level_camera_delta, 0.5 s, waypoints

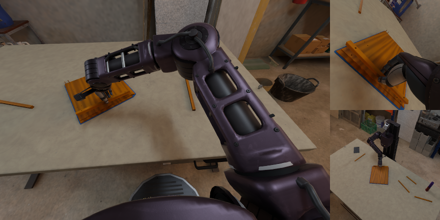R -264 365 336, 0 100 0, -70 0 72, 7, tips 12 27 105, 17 48 106, 3 47 105, -11 45 102, -23 42 92. Base. Head -4 53. Camera 409, 0 79 61, 100 0 0

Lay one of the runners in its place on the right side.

R499512499504500495493t501505499i501496499m500498500r500500500l500501500
